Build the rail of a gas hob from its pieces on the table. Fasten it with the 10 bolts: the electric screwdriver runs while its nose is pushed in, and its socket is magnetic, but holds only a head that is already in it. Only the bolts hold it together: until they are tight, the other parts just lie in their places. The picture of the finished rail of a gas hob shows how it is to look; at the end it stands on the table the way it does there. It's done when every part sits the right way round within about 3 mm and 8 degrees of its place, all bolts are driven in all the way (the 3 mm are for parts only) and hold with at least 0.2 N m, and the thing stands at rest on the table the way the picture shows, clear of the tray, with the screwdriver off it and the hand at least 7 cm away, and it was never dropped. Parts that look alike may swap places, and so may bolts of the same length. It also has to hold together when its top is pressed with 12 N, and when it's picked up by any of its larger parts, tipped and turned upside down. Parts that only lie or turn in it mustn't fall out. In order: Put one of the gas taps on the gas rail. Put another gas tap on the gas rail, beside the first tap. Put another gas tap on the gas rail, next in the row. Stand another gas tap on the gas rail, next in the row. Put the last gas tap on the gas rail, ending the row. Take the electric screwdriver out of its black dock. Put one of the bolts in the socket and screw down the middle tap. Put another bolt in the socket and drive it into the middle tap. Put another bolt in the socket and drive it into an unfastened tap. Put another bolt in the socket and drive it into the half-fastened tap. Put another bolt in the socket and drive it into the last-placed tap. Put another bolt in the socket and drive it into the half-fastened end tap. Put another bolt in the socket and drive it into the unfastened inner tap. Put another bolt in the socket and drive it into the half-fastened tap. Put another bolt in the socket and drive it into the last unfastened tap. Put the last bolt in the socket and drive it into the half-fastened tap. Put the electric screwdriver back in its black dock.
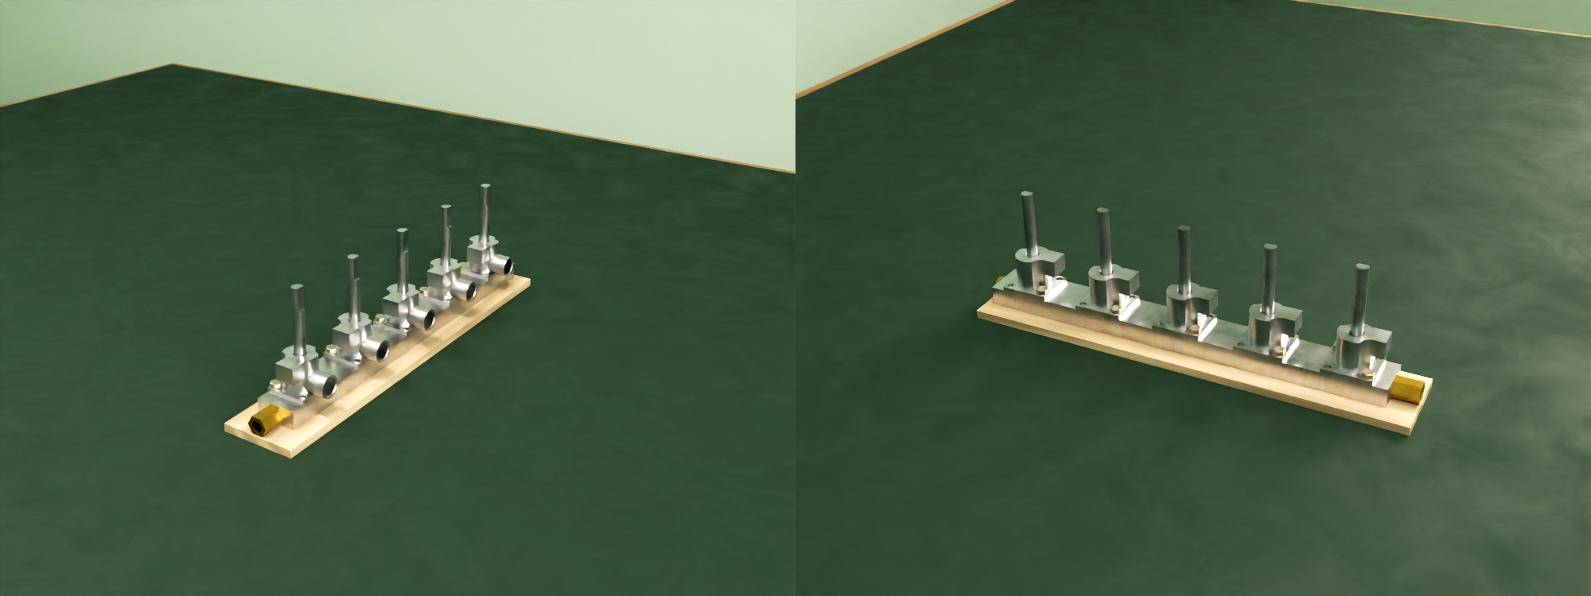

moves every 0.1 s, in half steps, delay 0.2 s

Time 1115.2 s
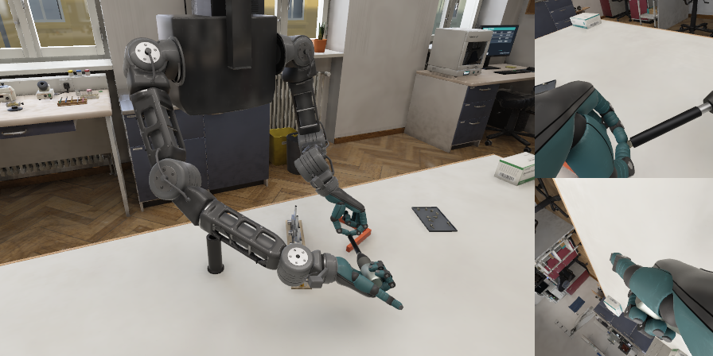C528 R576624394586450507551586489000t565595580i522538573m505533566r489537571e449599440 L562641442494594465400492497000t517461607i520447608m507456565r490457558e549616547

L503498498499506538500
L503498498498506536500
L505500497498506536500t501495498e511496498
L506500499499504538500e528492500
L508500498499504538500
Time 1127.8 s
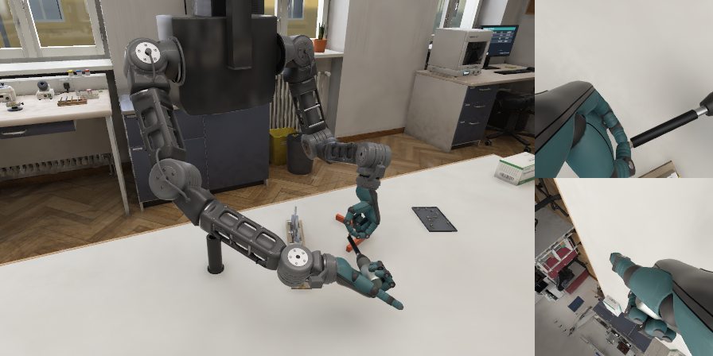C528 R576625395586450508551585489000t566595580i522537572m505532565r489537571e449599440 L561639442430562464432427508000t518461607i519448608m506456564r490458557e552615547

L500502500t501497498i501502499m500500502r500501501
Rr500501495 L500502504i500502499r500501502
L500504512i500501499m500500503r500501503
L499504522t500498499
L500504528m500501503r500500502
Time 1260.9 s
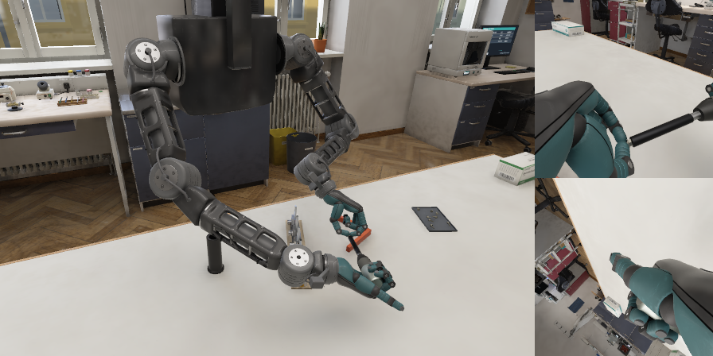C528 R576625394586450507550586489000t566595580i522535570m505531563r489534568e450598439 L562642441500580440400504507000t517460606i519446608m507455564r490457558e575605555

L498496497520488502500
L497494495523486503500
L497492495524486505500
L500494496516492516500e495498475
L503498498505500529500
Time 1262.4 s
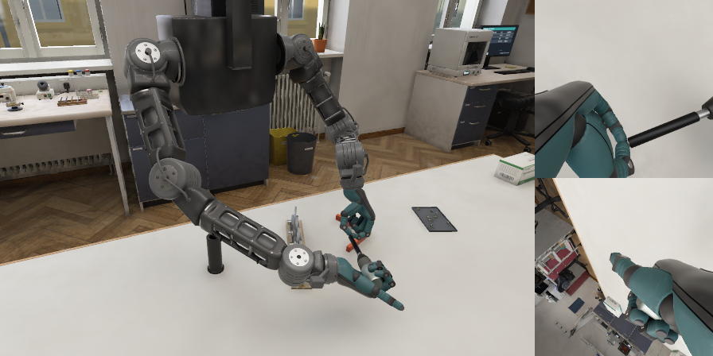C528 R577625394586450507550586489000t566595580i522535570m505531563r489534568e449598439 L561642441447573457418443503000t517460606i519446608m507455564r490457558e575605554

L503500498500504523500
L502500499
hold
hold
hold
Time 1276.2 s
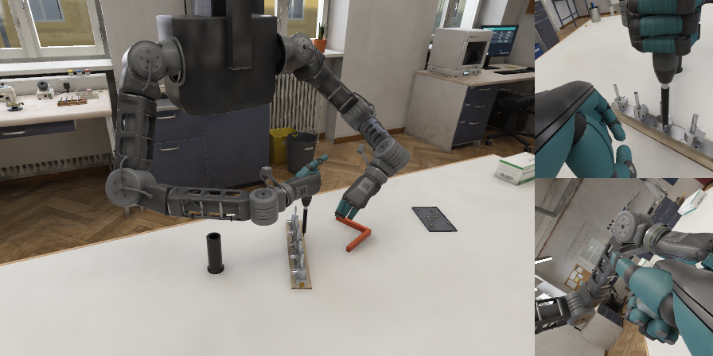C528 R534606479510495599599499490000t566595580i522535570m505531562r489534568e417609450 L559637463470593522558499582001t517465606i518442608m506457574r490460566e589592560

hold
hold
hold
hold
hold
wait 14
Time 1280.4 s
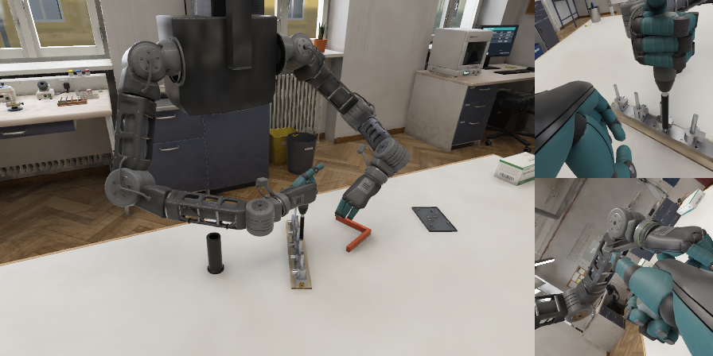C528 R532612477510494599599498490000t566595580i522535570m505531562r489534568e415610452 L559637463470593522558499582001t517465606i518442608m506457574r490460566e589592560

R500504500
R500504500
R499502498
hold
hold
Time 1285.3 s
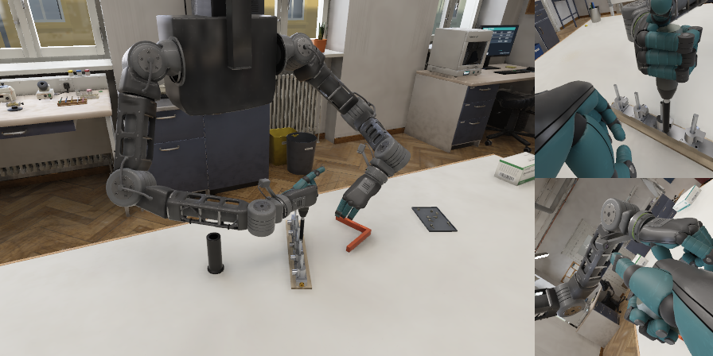C528 R533616479510498599599500490000t566595580i522535570m505531562r489534568e416610452 L559637463470593522558499582001t517465606i518442608m506457574r490460566e589592560

R499508498
hold
R497508499
hold
hold
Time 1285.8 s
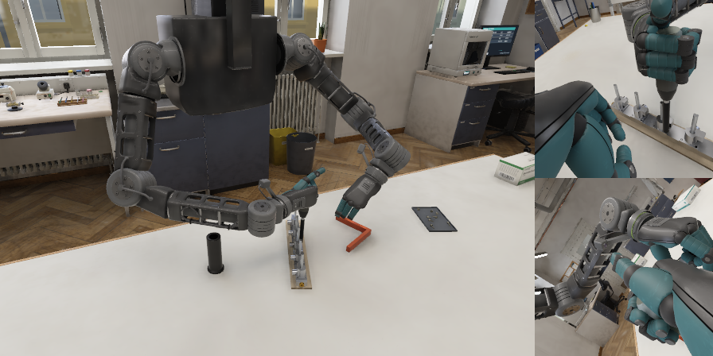C528 R533616479510498599599500490000t566595580i522535570m505531562r489534568e416610452 L559637463470593522558499582001t517465606i518442608m506457574r490460566e589592560

hold
hold
R499508498
hold
R499508498
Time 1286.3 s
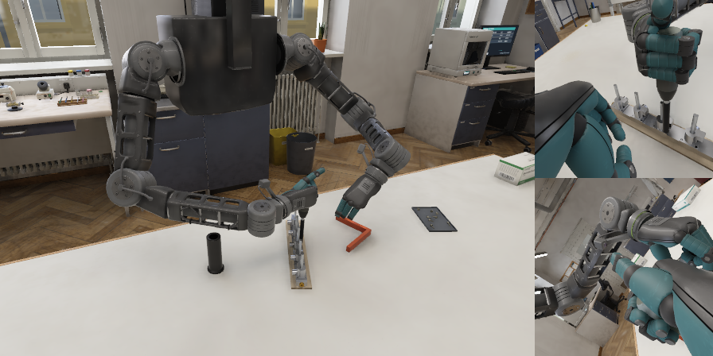C528 R533616479510498599599500490000t566595580i522534569m505531562r489534568e417610452 L559637463470593522558499582001t517465606i518442608m506457574r490460566e589592560

hold
hold
R497508499
hold
hold
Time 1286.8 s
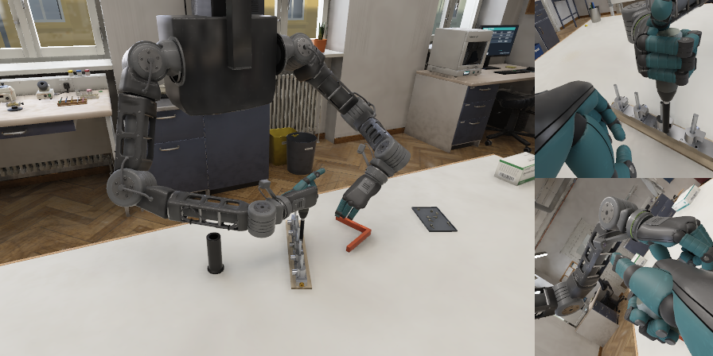C528 R533617479510498599599500490000t566595580i522534569m505531562r489534568e417610452 L559637463470593522558499582001t517465606i518442608m506457574r490460566e589592560

hold
R499508498
hold
hold
hold
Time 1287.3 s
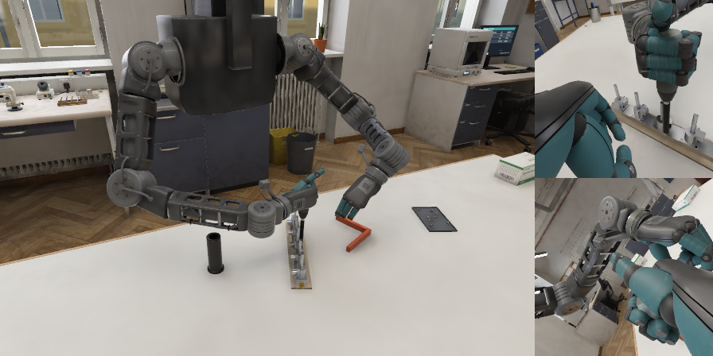C528 R533617479510498599599500490000t566595580i522534569m505531562r489534568e417611452 L559637463470593522558499582001t517465606i518442608m506457574r490460566e589592560

R497508499
hold
R499508498
hold
hold
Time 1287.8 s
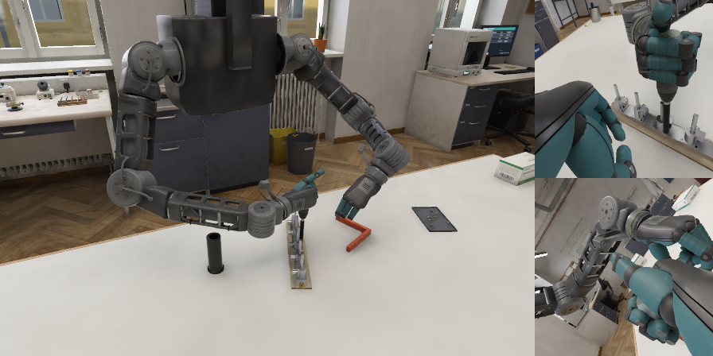C528 R533617479510498599599500490000t566595580i522534569m505531562r489534568e417611452 L559637463470593522558499582001t517465606i518442608m506457574r490460566e589592560

hold
hold
Ri500502493r500502494
hold
hold
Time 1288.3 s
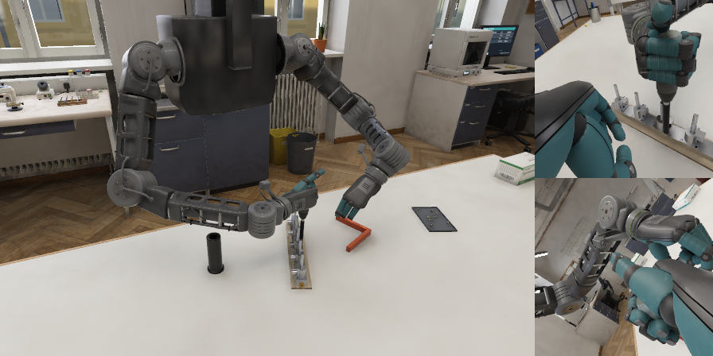C528 R533617479510498599600500490000t566595580i521534569m505531562r489533567e417611452 L559637463470593522558499582001t517465606i518442608m506457574r490460566e589592560

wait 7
R499504498
R499502498
R499498498500498500500
R497494499
R497492499502496499500
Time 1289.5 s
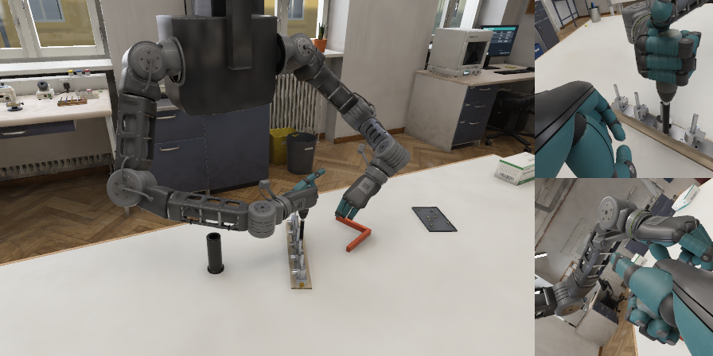C528 R533617479509498600600500491000t566595580i521534569m505531562r489533567e417610452 L559637463470593522558499582001t517465606i518442608m506457574r490460566e589592560

R497490499
R500490500500496500500
hold
hold
R500498500
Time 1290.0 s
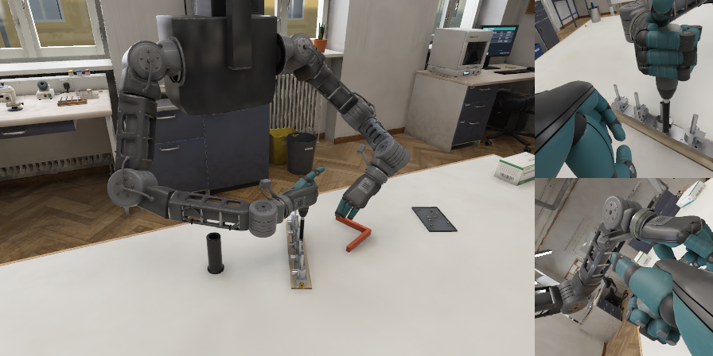C528 R532615479507497600600500493000t566595580i521534569m504531562r489533567e418610451 L559637463470593522558499582001t517465606i518442608m506457574r490460566e589592560

hold
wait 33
R499496498 L506502503500498500500
R501490497 L518506511499492498500
R503478501 L535510521500484496500
R505464501499502498500 L557514534500474493500
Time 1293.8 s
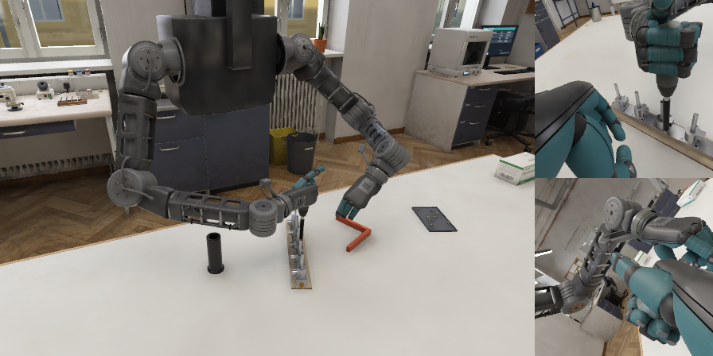C528 R532614478507497600600500493000t566595580i521534569m504531562r489533567e417610451 L562638465470593521554499584001t517465606i518442608m506457574r490460566e589591562

R510450501500504500500 L576518544499464491500
R519436501500506500500e503488477 L585522550500460488500
R527438491504508502500 L589522555500460488500
R533454469511510507500 L589522555500460488500
R537482448521512513500 L590522556500460488500
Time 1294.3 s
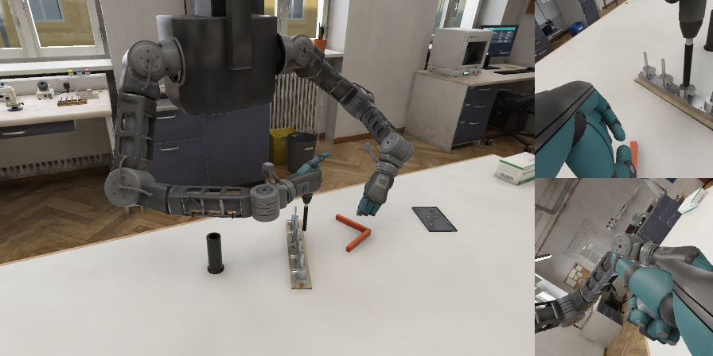C528 R536601478511495599599501489000t566595580i521534569m504531562r489533567e418608447 L581643476473595512527496596001t517465606i518442608m506457574r490460566e592582580

R539510431531518517500 L589524557500460488500
R537528421537522520500 L587524558500460488500
R533536414538522522500 L586524557500460488500e509438536
R533536414538522522500 L588524553500460488500
R537532412538524522500 L592526551500460488500
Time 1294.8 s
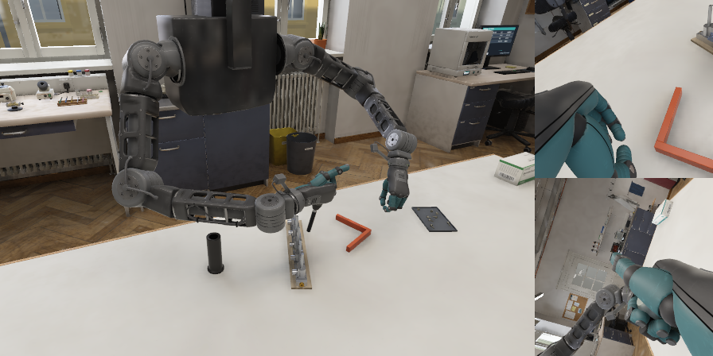C528 R548603457532468589594524475000t566595580i521534569m504531561r489533567e423609448 L607650492481598503485495599001t517465606i518442608m506457574r490460566e594567594

R536530414538524522500e520498495 L590526552500458488500
R535530413538522522500 L586526552500458488500
R535534413538522522500 L584526549500460488500
R539536415538524522500 L587528551500460488500
R541536419539524524500 L588528553499460487500
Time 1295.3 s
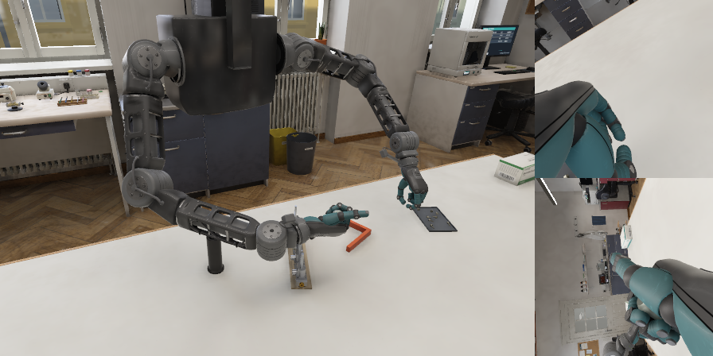C528 R558611432556448565581551471000t566595580i521534569m504531561r489533567e430608448 L631657506491600497449498586001t517465606i518442608m506457574r490460566e594560598

R542532416539522524500 L589526555500460488500
R541530414538522522500e537480476 L588524553500460488500
R540530412538524522500 L587522547500460488500
R537530416539524524500 L571520540501466490500
R537528423536522523500 L548514528502476492500
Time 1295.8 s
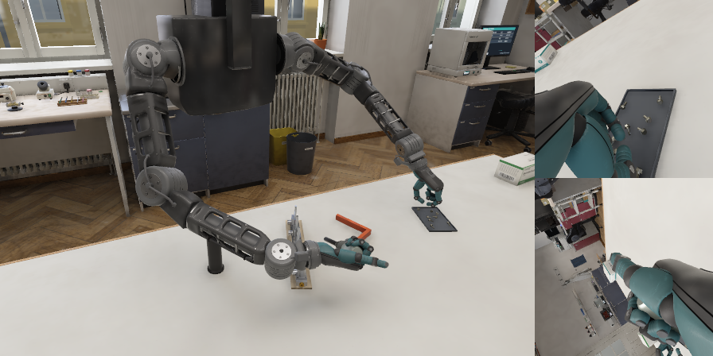C528 R569619410575443534565573478000t565595580i521534568m504531561r489533567e441604444 L653662518502600495424504565001t517465606i518442608m506457574r490460566e588571600

R533520437530518520500 L528508516501486495500
R525514455522514515500 L513504506501494497500
R517508474515508510500
R507504489
hold
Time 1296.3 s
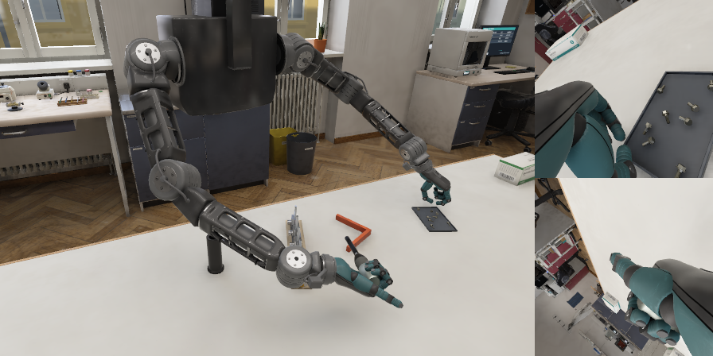C528 R576625394586450509551585489000t565595580i521534568m504531561r489533567e450598440 L661665523506600497417507555001t517465606i518442608m506457574r490460566e585577599

R500500500
R501500502501500502500
hold
R502498499
hold
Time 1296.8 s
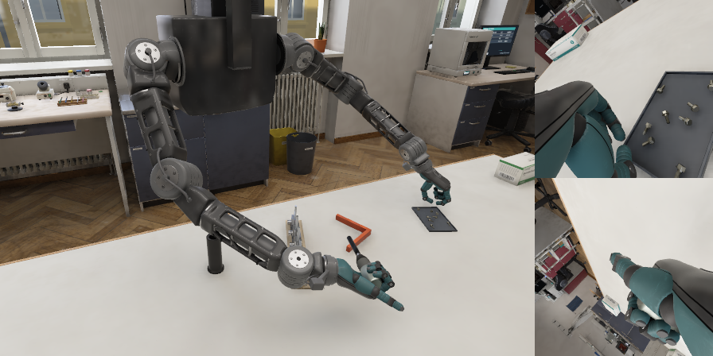C528 R576625394586450509550586490000t565595580i521534568m504531561r489533567e450598440 L660665522506600497417507555001t517465606i518442608m506457574r490460566e585577599

hold
R502500499503500501500
hold
R500498500
hold
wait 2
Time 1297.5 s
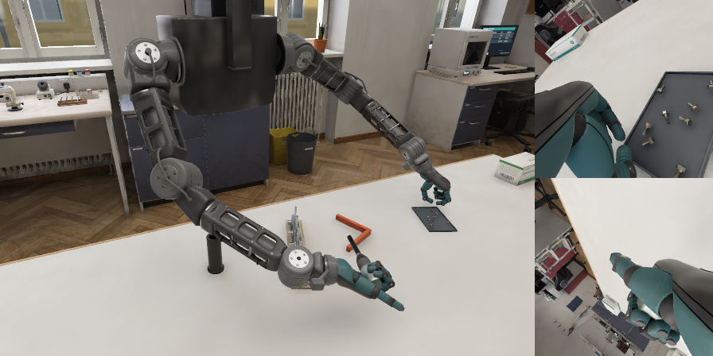C528 R576625394586450508551586490000t565595580i521534568m504531561r489533567e450598440 L660665522506600497417507555001t517465606i518442608m506457574r490460566e585577599

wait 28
L497502495499500498500
L492506491497498495500
L488514484496496493500
L486520480496496493500
L490520483494498494500
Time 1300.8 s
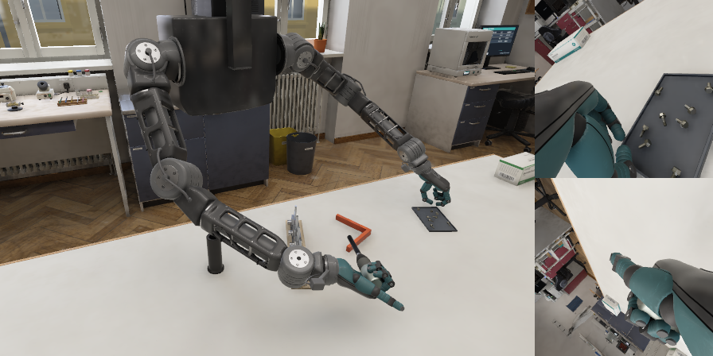C528 R576625394586450508550586490000t565595580i521534568m504531561r489533567e450598440 L659667520510599495416511553001t517465606i518442608m506457574r490460566e582581599

L497520490
L499518498
L500514500
L499510503
hold
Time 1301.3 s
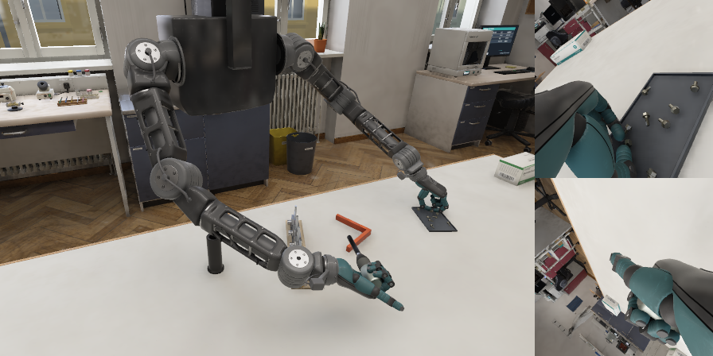C528 R576625394586450508551586490000t565595580i521534568m504531561r489533567e450598440 L658670518512599492416514553000t518465606i519442607m506457574r490460566e579587597

Lt500498500i500500502
Lt500496500i500503501
hold
Lt499496500i500503501
Lt499498501i500504500
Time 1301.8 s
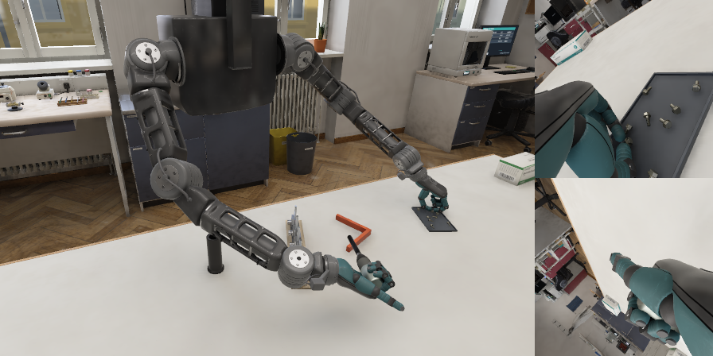C528 R576625394586450508551586490000t565595580i521534568m504531561r489533567e450598440 L658671518512599492416514553000t518460605i519444608m506457574r490460566e579587597

Lt500498499i501504498
Lt501492494i502510493m500500497r500500497
Lt502485489i503515488
Li503515489m500500497r500500497
Lt502485491i503516490m500500497r500500497
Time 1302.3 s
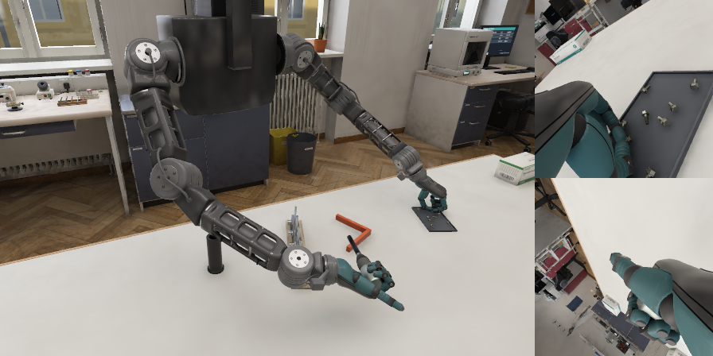C528 R576625394586450508551586490000t565595580i521534568m504531561r489533567e450598440 L658671518512599492416514553000t518459604i519446607m506457572r490460564e579588597

Lm500500497r500500497
Lm500500497r500500497
L498502501t502489494i502512493m500500497r500499497
L497498502t501492496i501509495m500500497
L497490502t501495497i501507496m500500497r500499498
